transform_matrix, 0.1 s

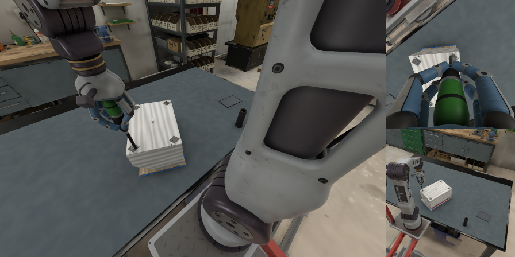R 649 114 304, 0 -1 -100, 49 87 -1, 4, tips 19 -10 145, 18 10 145, -18 12 145, -18 -11 145. Base. Camera 292 138 570, 53 -45 -72, -65 -76 0
matrix: -0.870 0.492 -0.002 0.649 0.492 0.870 -0.013 0.114 -0.005 -0.013 -1.000 0.304; gripper: 0.004; thumb: 0.019 -0.010 0.145; index: 0.018 0.010 0.145; middle: -0.018 0.012 0.145; ring: -0.018 -0.011 0.145
base: 0.000 0.000 0.000

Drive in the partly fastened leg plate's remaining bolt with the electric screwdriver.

matrix: -0.870 0.492 -0.001 0.649 0.492 0.870 -0.013 0.114 -0.006 -0.012 -1.000 0.305; gripper: 0.000; thumb: 0.015 0.015 0.130; index: 0.024 -0.026 0.120; middle: -0.012 -0.026 0.119; ring: -0.012 0.027 0.119
